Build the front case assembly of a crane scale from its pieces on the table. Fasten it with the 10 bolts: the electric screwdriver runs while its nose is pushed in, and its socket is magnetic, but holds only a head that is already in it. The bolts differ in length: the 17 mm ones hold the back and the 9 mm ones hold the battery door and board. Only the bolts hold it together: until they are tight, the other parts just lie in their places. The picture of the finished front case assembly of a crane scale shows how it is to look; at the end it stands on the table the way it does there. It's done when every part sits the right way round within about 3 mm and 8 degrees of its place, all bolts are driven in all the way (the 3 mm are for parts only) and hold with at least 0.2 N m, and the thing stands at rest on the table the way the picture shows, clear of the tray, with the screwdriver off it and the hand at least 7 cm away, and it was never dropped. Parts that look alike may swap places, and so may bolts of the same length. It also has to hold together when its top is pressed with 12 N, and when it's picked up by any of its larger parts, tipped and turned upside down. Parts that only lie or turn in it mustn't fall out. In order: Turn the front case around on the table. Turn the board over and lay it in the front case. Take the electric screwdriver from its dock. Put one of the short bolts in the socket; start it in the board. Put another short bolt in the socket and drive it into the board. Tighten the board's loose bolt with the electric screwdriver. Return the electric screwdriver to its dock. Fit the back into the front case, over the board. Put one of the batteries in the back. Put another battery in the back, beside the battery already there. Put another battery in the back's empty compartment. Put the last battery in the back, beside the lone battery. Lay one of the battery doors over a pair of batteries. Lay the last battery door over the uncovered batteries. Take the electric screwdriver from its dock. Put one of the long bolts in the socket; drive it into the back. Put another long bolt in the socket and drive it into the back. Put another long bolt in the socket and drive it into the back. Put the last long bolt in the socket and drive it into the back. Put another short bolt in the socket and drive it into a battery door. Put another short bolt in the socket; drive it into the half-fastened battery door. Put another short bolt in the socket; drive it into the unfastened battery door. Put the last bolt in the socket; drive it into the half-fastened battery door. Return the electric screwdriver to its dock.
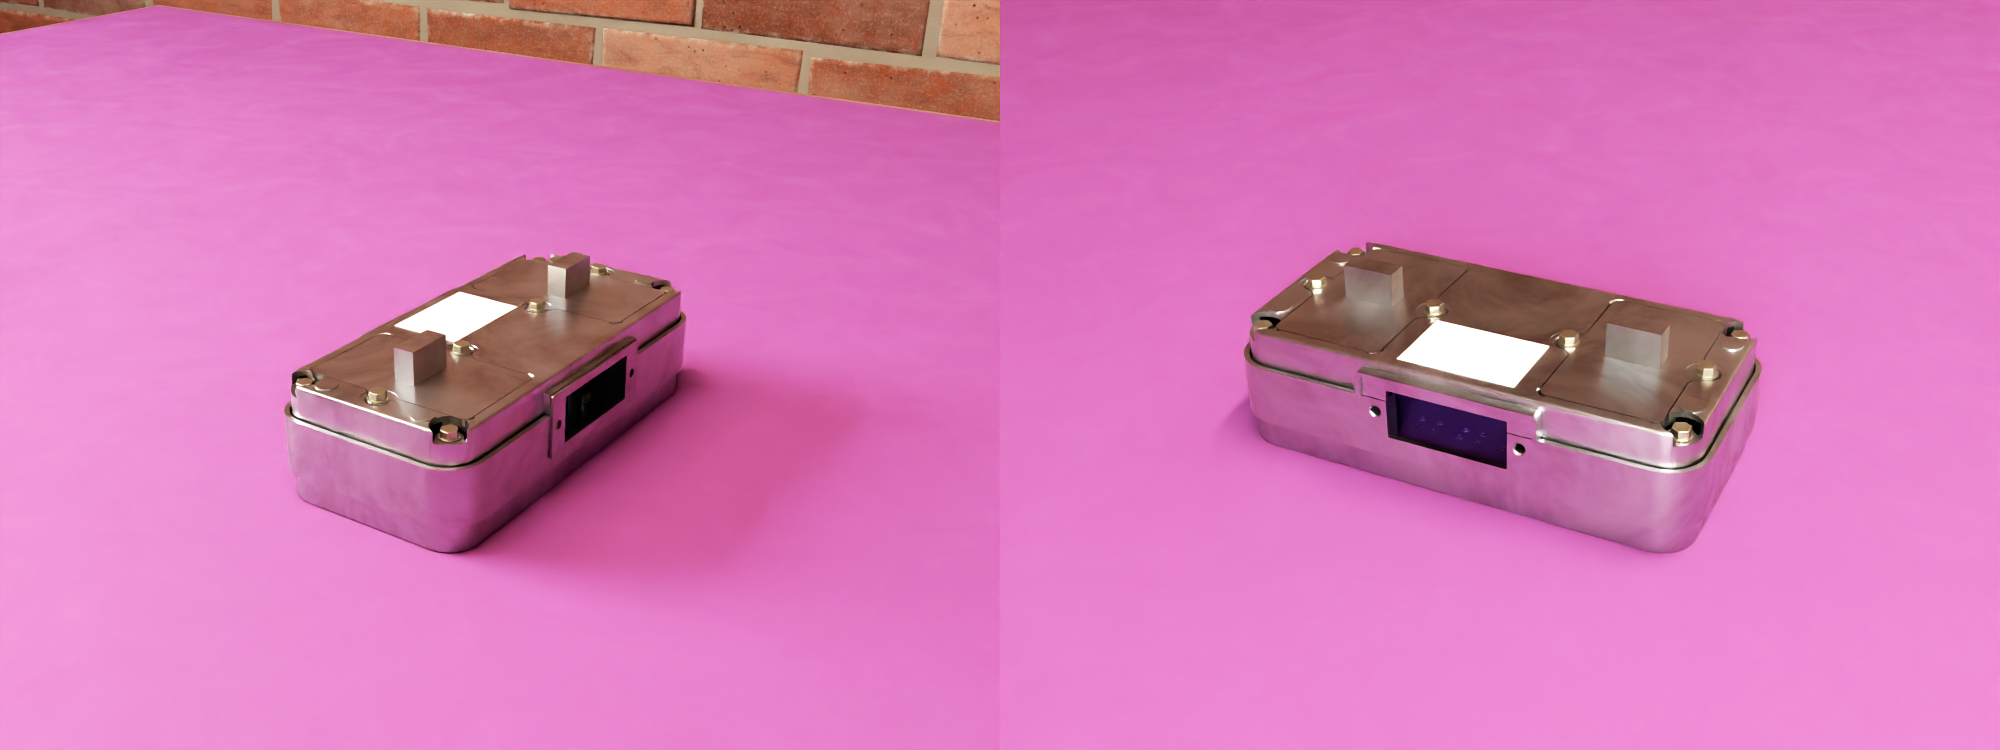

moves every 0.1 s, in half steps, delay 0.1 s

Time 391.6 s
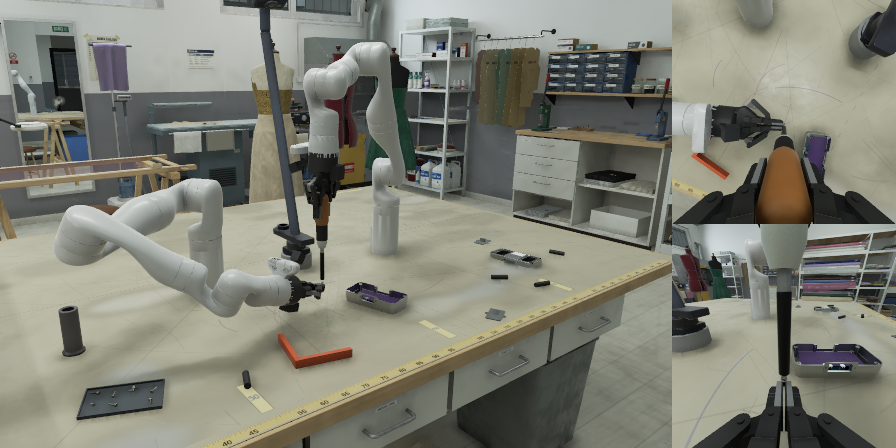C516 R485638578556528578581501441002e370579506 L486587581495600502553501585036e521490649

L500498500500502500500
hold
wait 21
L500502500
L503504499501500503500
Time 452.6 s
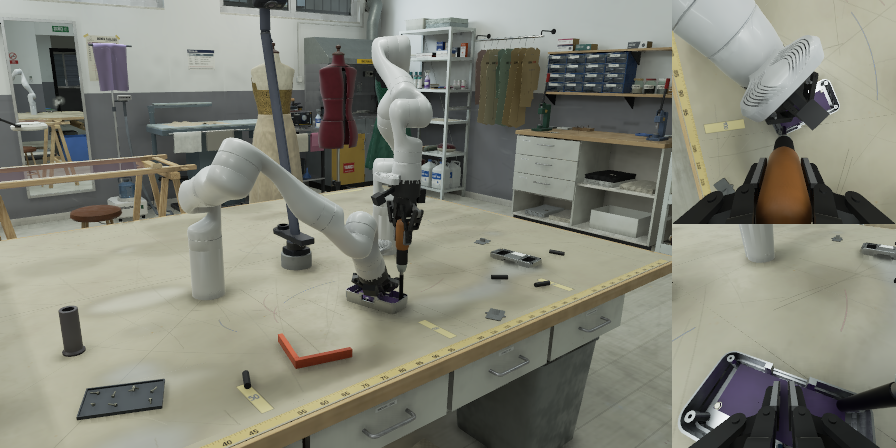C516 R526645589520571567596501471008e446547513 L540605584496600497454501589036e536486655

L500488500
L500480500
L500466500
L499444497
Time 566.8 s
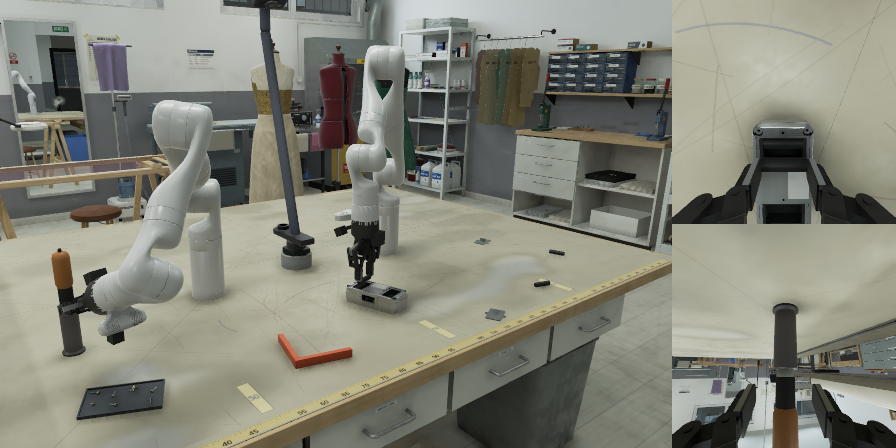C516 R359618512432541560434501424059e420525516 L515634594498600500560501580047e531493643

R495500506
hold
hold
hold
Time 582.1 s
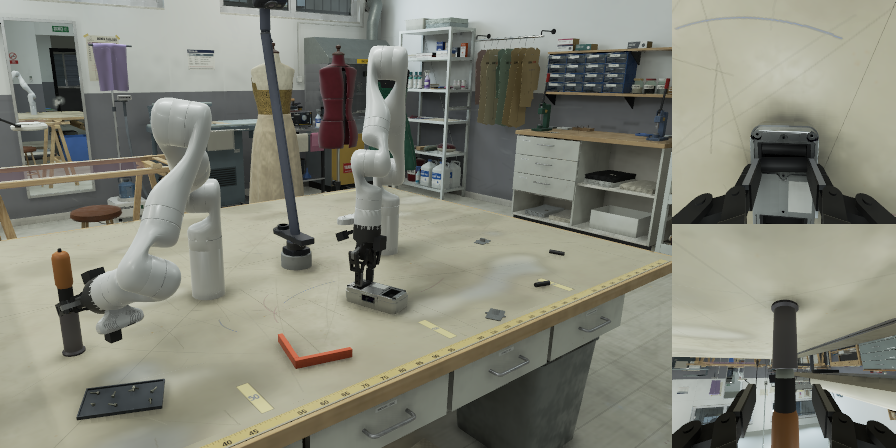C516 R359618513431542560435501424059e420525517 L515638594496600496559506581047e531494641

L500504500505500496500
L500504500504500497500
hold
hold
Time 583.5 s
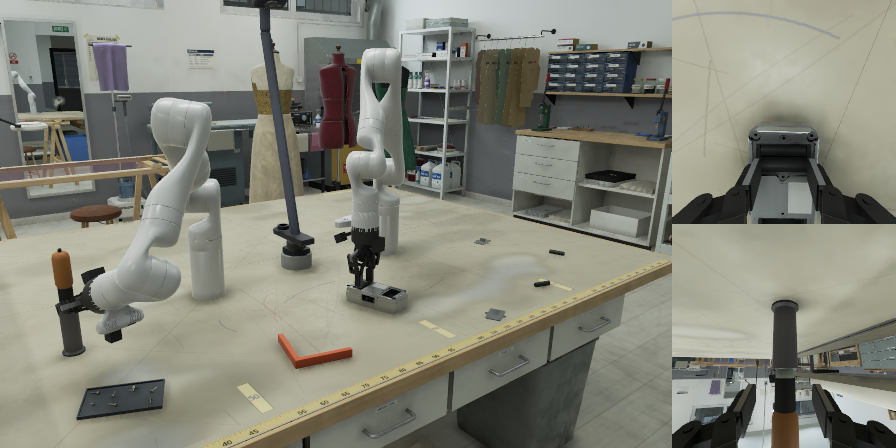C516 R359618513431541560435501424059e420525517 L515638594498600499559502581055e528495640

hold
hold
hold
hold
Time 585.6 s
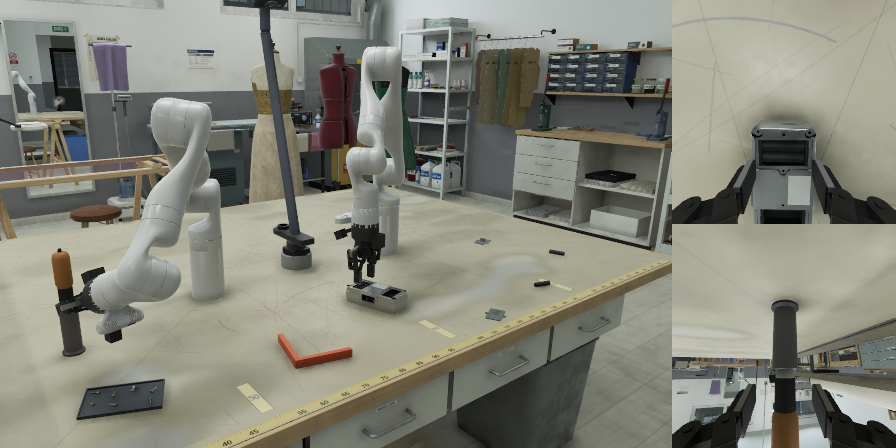C516 R359618513431541560435501424059e420525517 L516634594498600499559502580059e530492645

L564472511500508500500
L586498517503512499500
L599508517502512501500
L598508519502512501500
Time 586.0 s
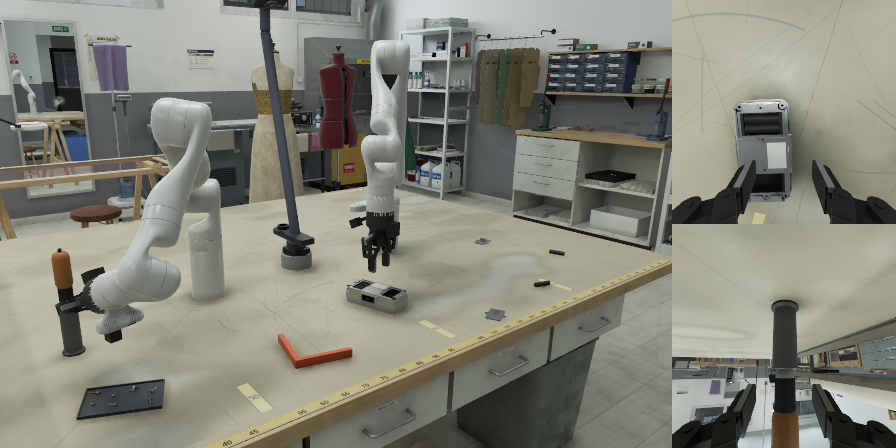C516 R359618513431541560435501424059e420525517 L528629596499600499564501577059e537489648

L598508519500512500500
L596506518500512500500
L601506518500512500500
L601506518500512500500
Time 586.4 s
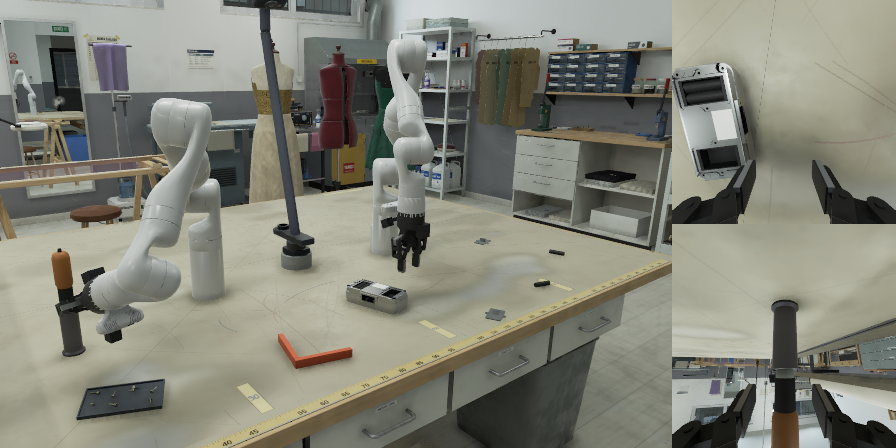C516 R359618513431541560435501424059e420525517 L552630601498600500571501570059e552489651

L599508517500512500500
L597508517500512500500
L598508519500512500500
L598508519501512498500
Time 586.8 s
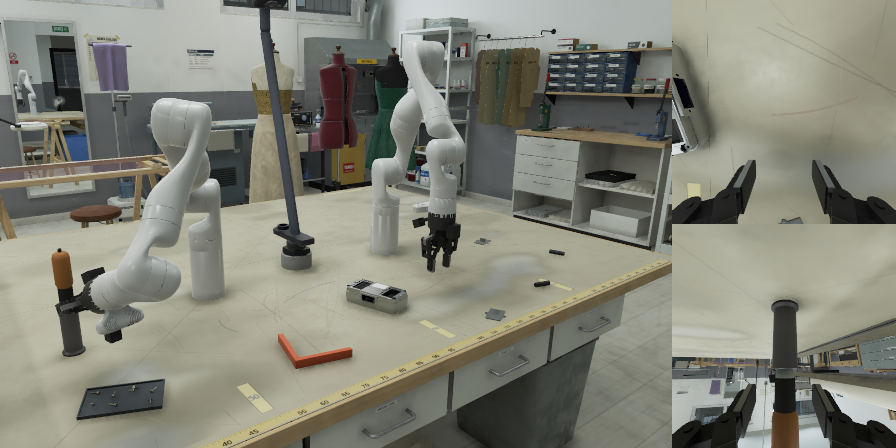C516 R359618513431541560435501424059e420525517 L573632605498600500578502563059e564490653

L597508517501512498500
L597508517500512500500
L598508519500512500500
L598506519498512499500
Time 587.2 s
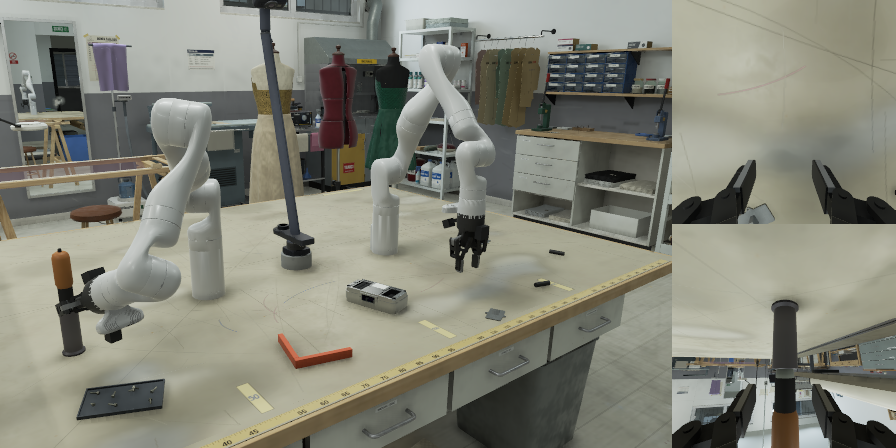C516 R359618513431541560435501424059e420525517 L594633609498600501583501555059e576493655

L598508519500512500500
L599508517500512500500
L595510516500512500500
L597508517500512500500
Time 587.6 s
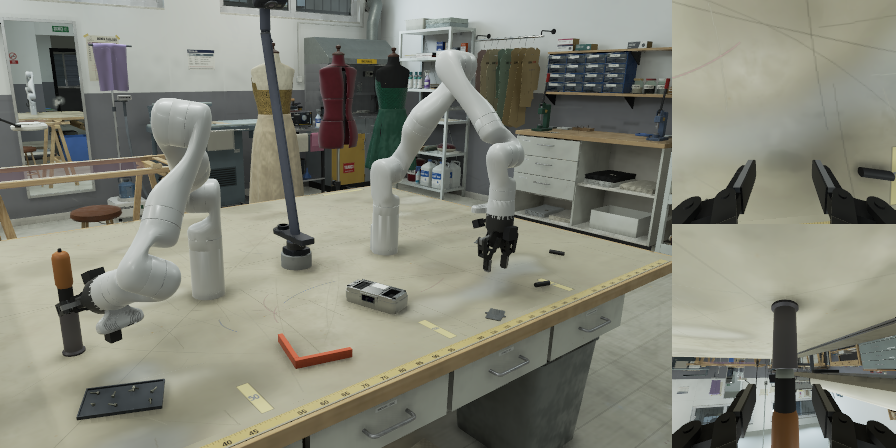C516 R359618513431541560435501424059e420525517 L615635613498600500588502547059e589498658

L596508518500512500500
L593508516499512497500
L583512514501510498500
L566516512500508500500
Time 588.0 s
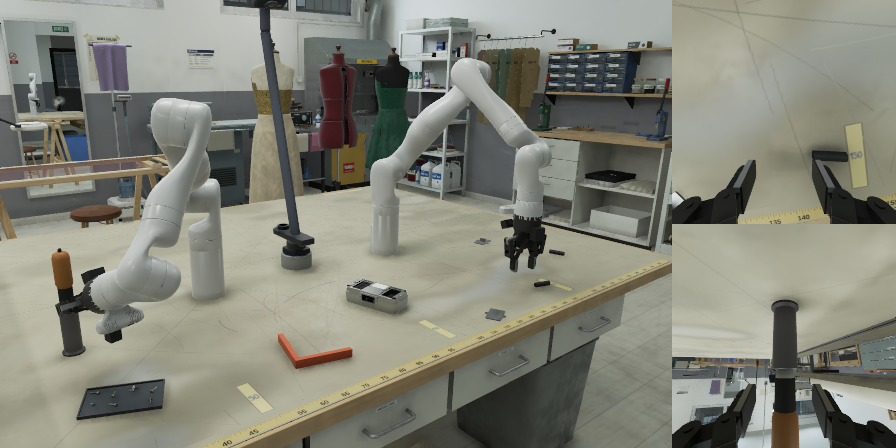C516 R359618513431541560435501424059e420525517 L633637616498600501592501540059e598502660

L541522508
L519522503500502500500
L505512498
hold
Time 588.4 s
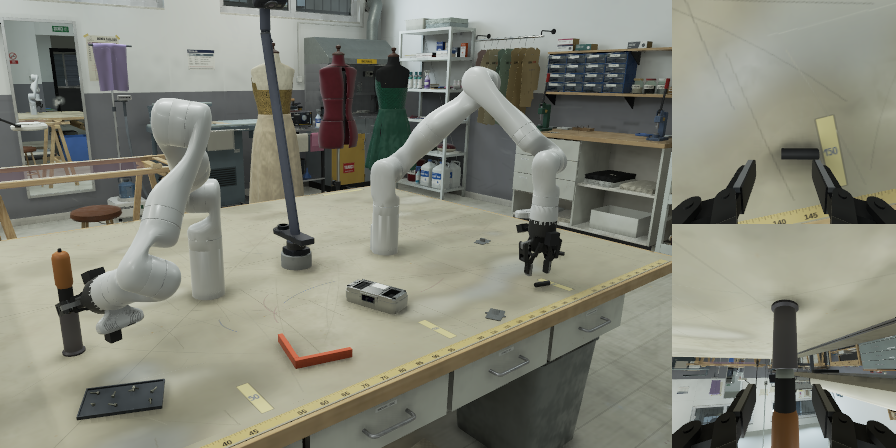C516 R359618513431541560435501424059e420525517 L643641618498600501593502536059e605508660

hold
hold
L500500500
hold
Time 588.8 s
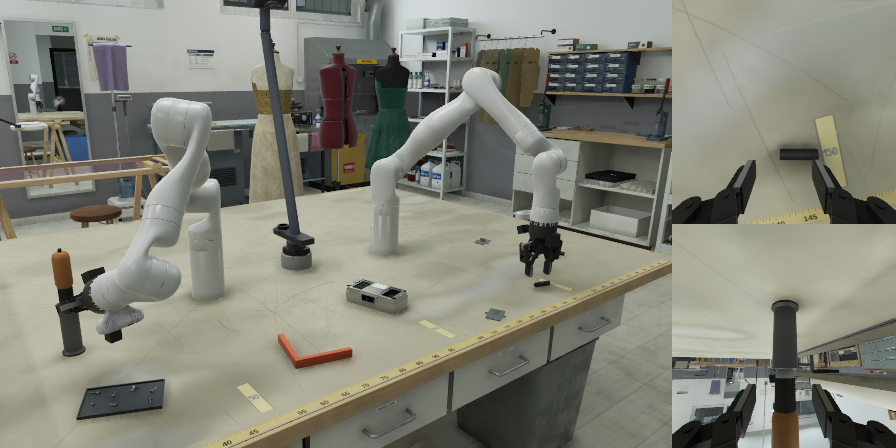C516 R359618513431541560435501424059e420525517 L644641618498600501593501536059e605508660

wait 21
L508504502
L518512505
L523518507
L520518506
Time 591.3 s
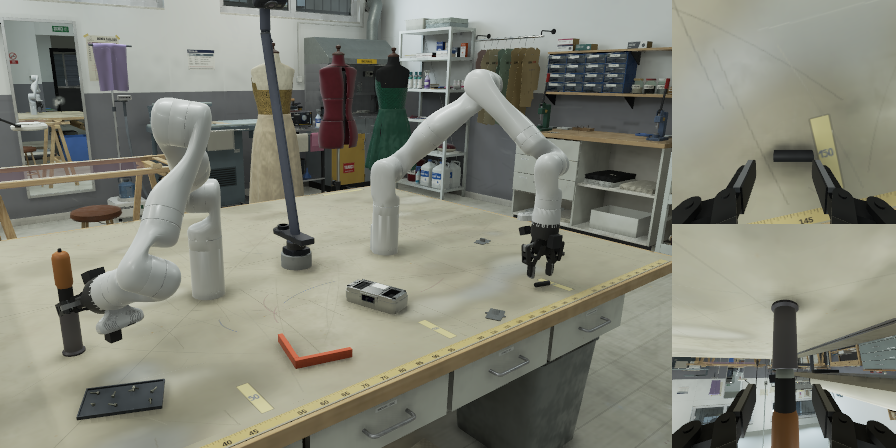C516 R359618513431541560435501424059e420525517 L647643618498600501593501536059e607510660

L512516502501500498500
L506514501
L501510498
L500510500
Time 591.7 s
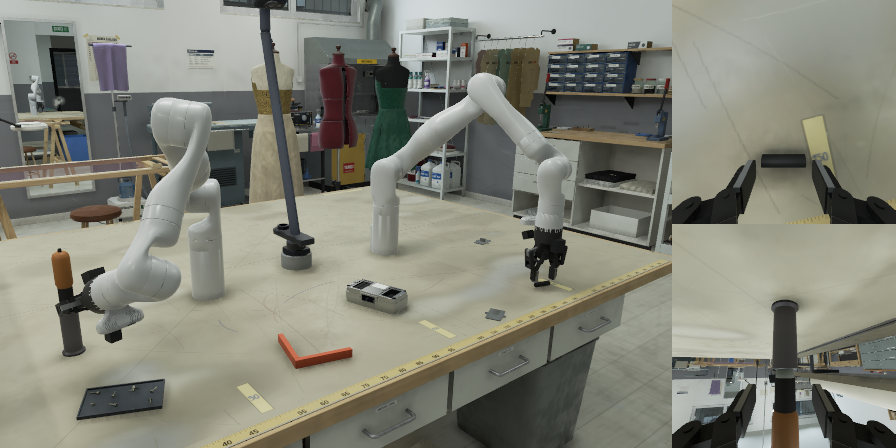C516 R359618513431541560435501424059e420525517 L648646619499600501593500536059e609512659

hold
L500502500
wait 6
L500500500500500500480
hold
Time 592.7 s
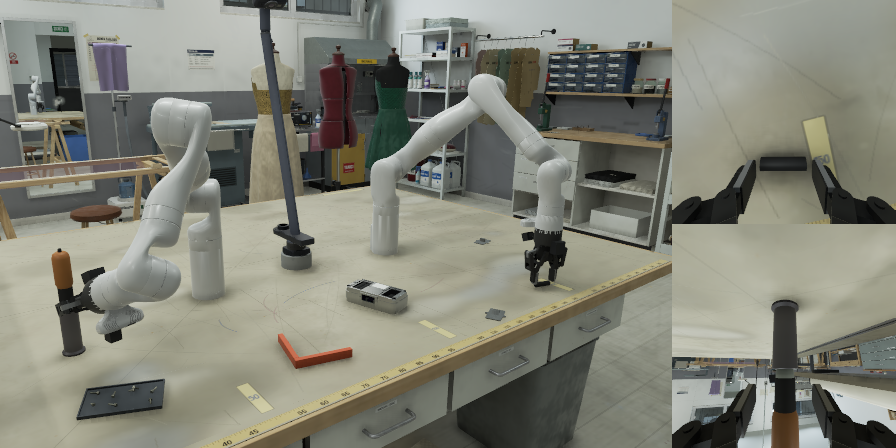C516 R359618513431541560435501424059e420525517 L648647619499600501593500536059e609513659

hold
hold
hold
L500498500
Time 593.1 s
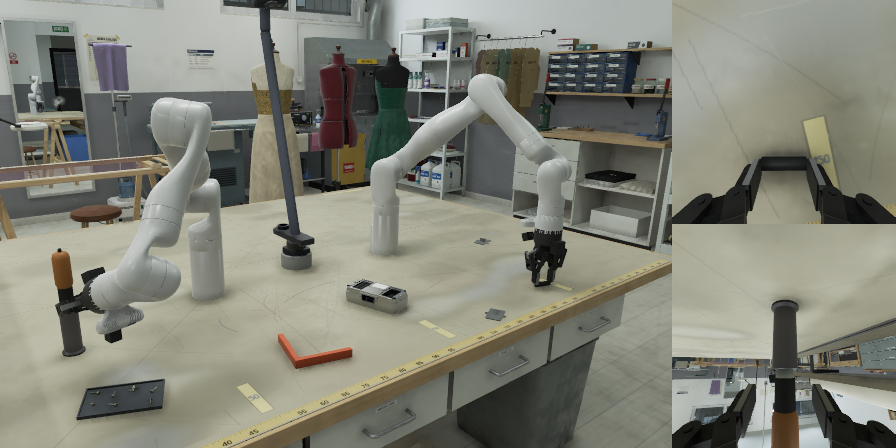C516 R359618513431541560435501424059e420525517 L648647619499600501593500536047e609512659

L500496500
L500492500
L500488500
hold
L500496500
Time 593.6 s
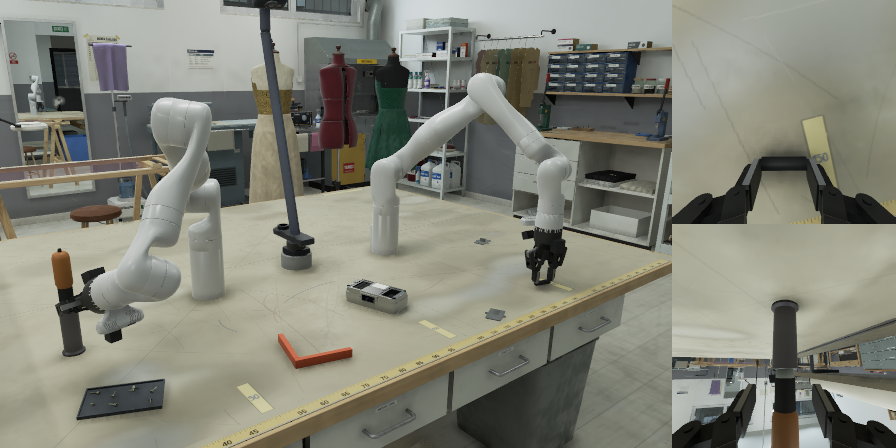C516 R359618513431541560435501424059e420525517 L648645619499600501593500536047e608511660

hold
hold
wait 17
L500498500
L500486500
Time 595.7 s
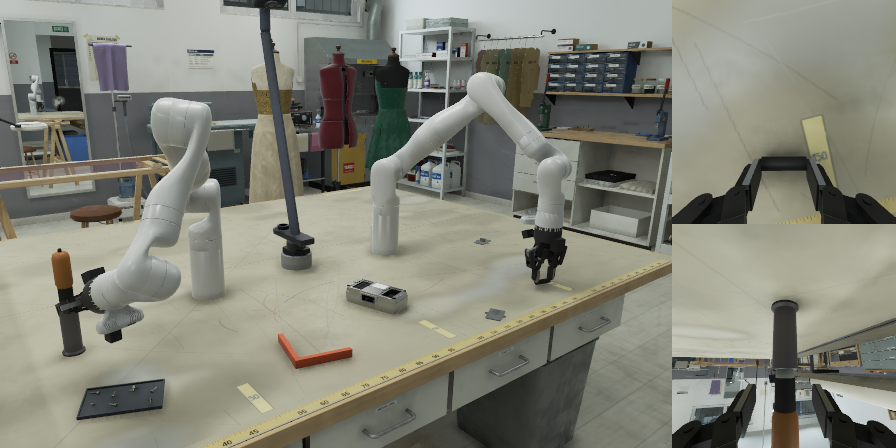C516 R359618513431541560435501424059e420525517 L648645619499600501593500536047e608511660

L498470499
L486454493500498500500
L463452488500494500500
L437466479500492500500
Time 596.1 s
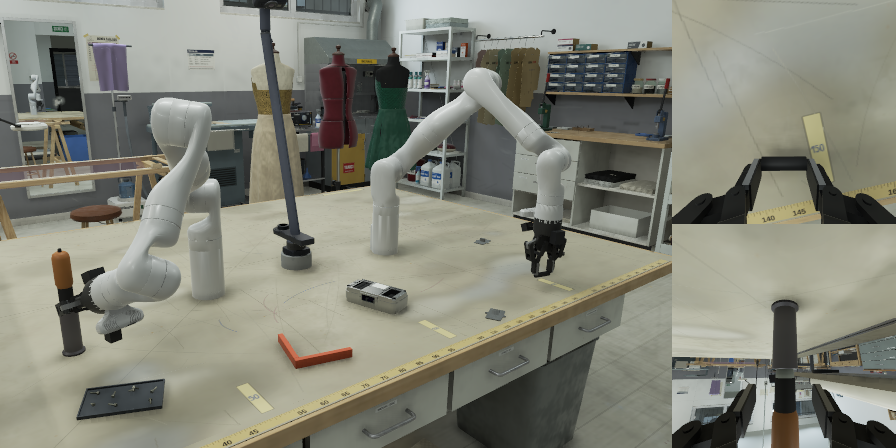C516 R359618513431541560435501424059e420525517 L645637617499600501593500538047e603506661

L414486474502490501500
L405498471502488501500
L407496467500486500500
L406498472500486500500
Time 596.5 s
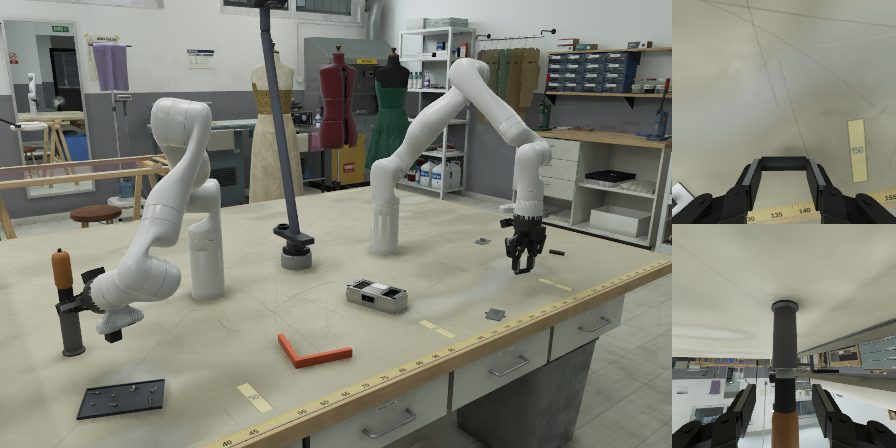C516 R359618513431542560435501424059e420525517 L626635611499600501589501546047e592500657

L405498471500488500500
L403496470500488500500
L403498470500486500500
L405498471500486500500
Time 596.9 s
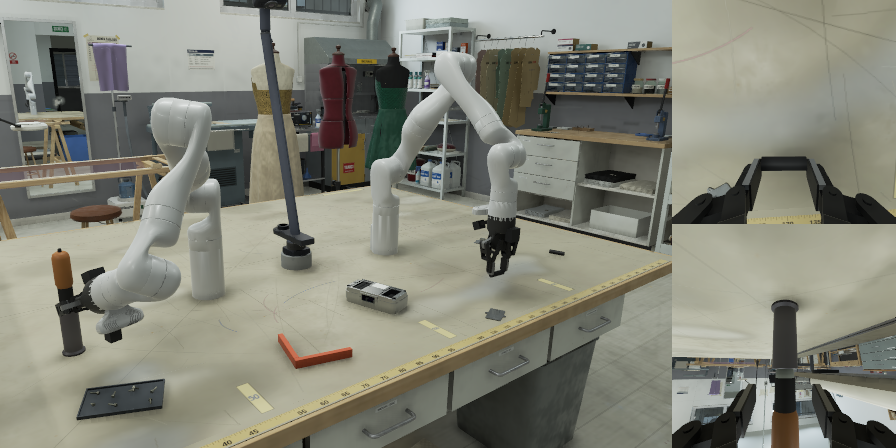C516 R359618513431542560435501424059e420525517 L605634605499600501584500555047e580496652

L405496471500488500500
L403494470499488502500
L403496470499488502500
L405496471500488500500
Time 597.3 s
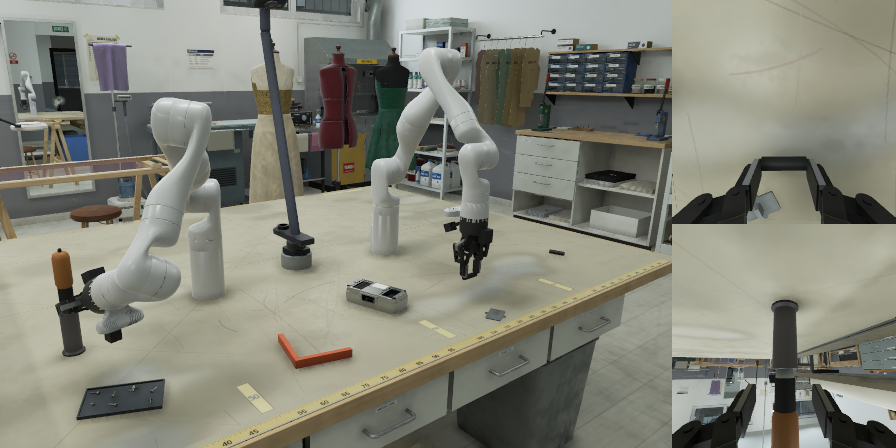C516 R359618513431542560435501424059e420525517 L584633598498600500578501563047e568494648

L405494471500486500500
L406494469500486500500
L406498469500488500500
L404498468500488500500
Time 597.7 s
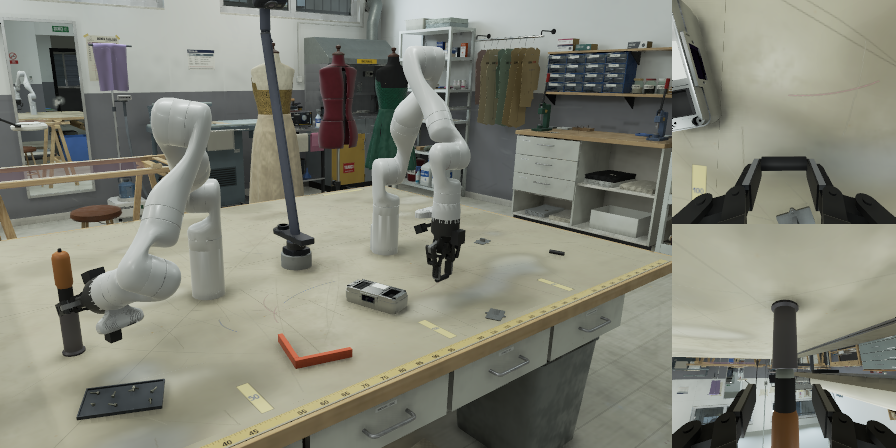C516 R359618513431542560435501424059e420525517 L563632592498600500571501570047e555493644

L404496468500488500500
L406494469500488500500
L406496472500488500500
L414498474499488502500
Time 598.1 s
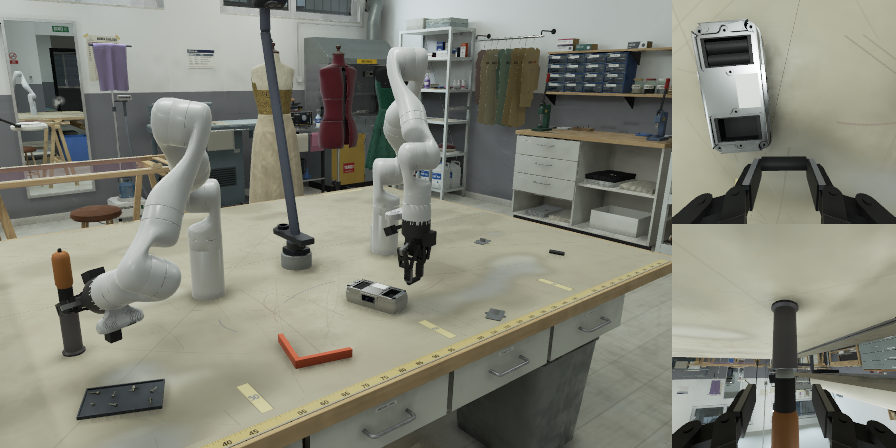C516 R359618513431542560435501424059e420525517 L543632585499600500564501577047e543494640

L429502477499490502500
L452510484500494500500
L470514493500496500500
L488508496
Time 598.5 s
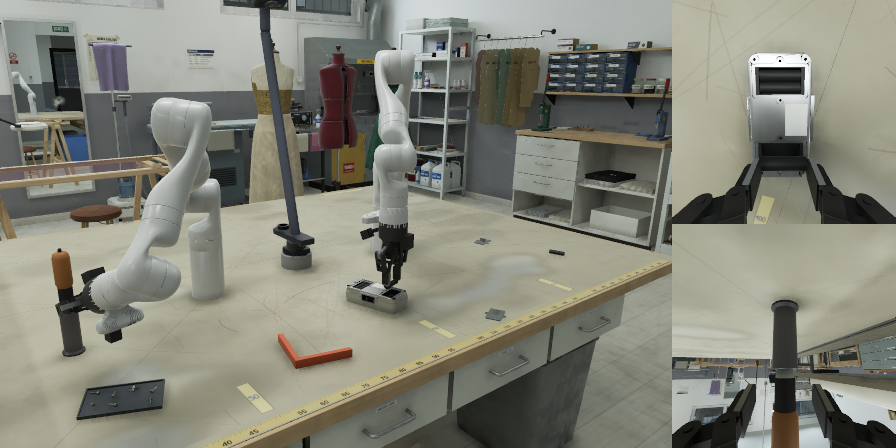C516 R359618513431542560435501424059e420525517 L531633582499600500560501580047e536497637

hold
hold
hold
hold
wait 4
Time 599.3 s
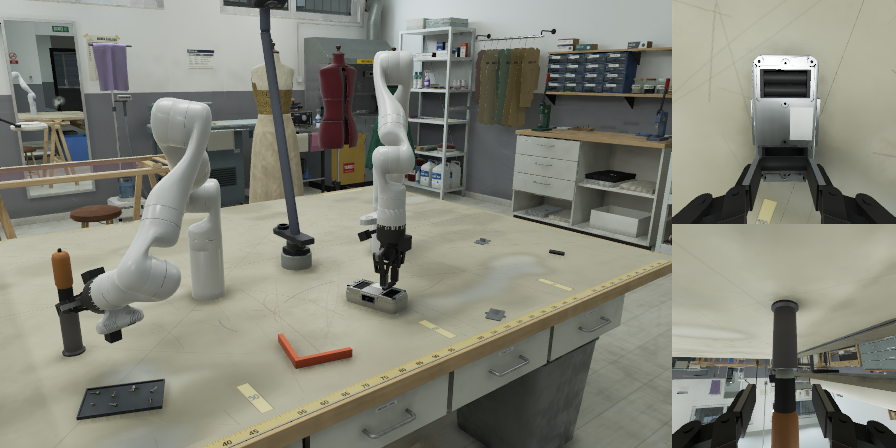C516 R359618513431541560435501424059e420525517 L531633582498600500560501580047e536497637

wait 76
L500504500501500498500
L499510502505500496500
L499514502508502493500
L499512502509502491500
L498510499508500493500
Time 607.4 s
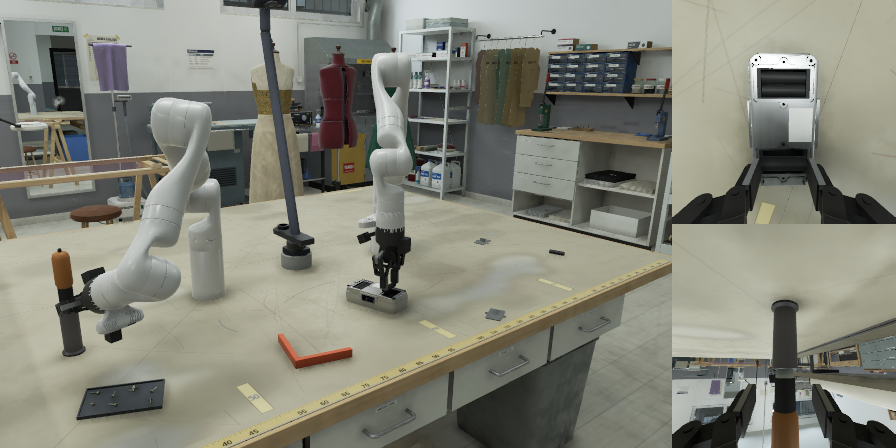C516 R359618513431542560435501424059e420525517 L531635582502600503560496580047e533499634

L500508500
L500506500
hold
L500504500
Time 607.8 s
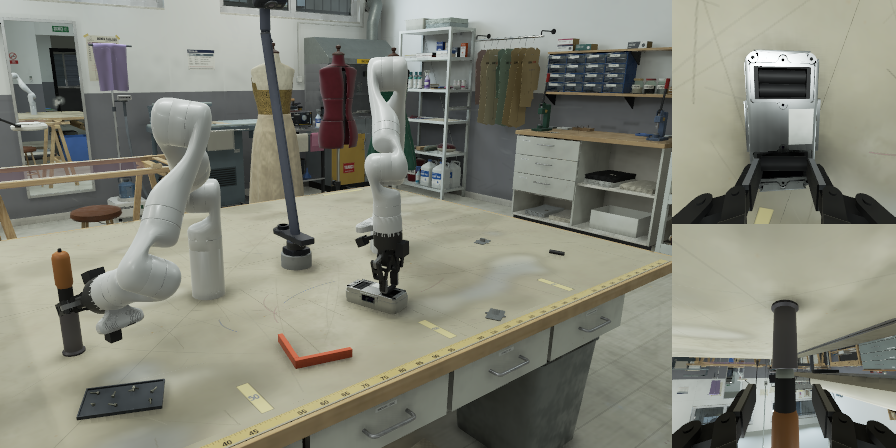C516 R359618513431542560435501424059e420525517 L531637582504600506560492580047e532501632

L499502497
L497502496
L498502499496500503500
L500502500493500505500
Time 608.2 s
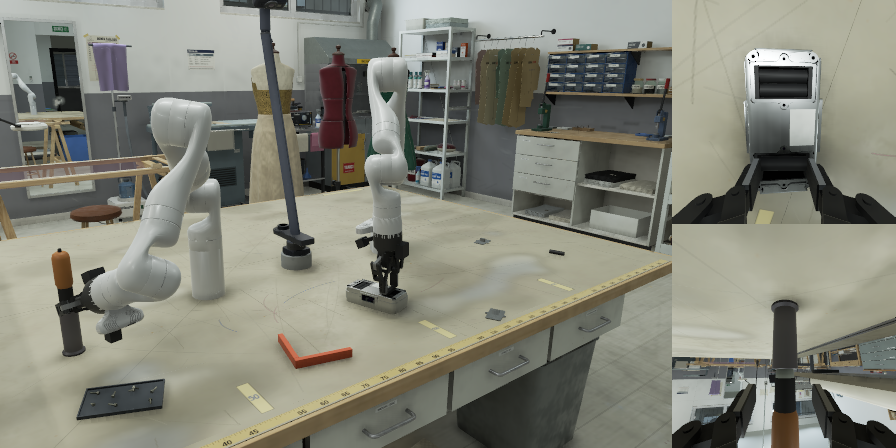C516 R359618513431541560435501424059e420525517 L531638581504600506560493580047e532501632

L502504501491500504500
L502504501493500505500
L500504500495500504500
L500502500498500504500
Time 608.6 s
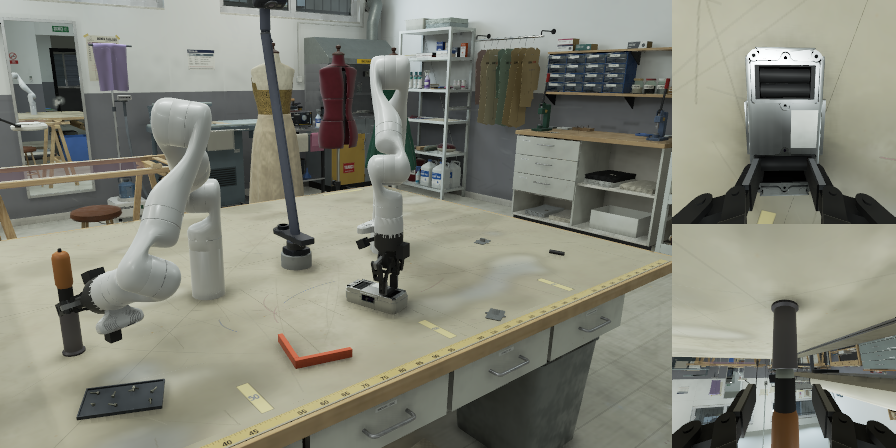C516 R359618513431541560435501424059e420525517 L531638582500600501560499580047e535499634

hold
hold
hold
hold
Le492498503
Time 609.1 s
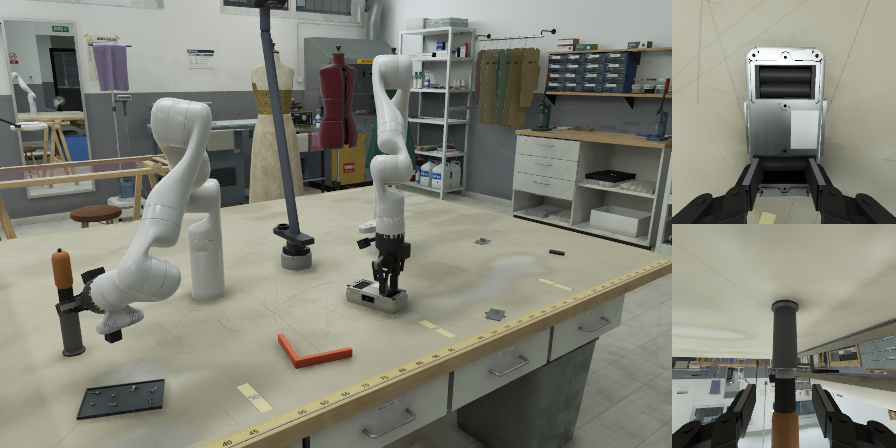C516 R359618513431541560435501424059e420525517 L531639582499600500560500580047e535499634

hold
hold
L500500500
hold
L500500500499500502515
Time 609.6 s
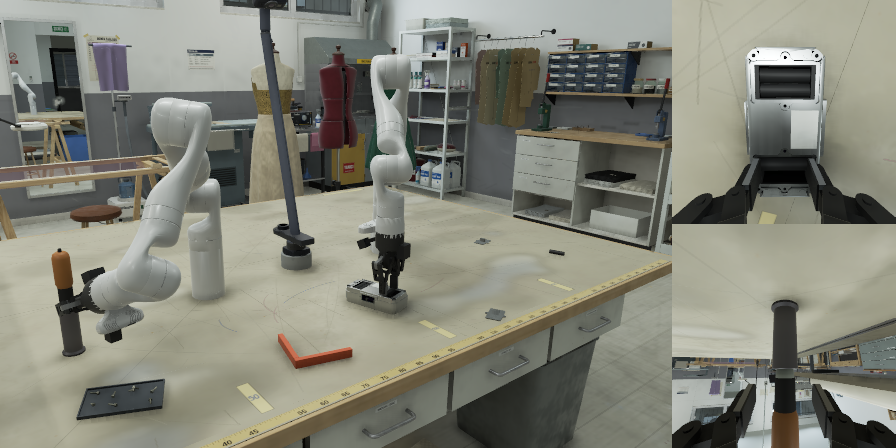C516 R359618513431541560435501424059e420525517 L531639582499600500560500580047e534499634

L500500500499500502511
hold
hold
hold
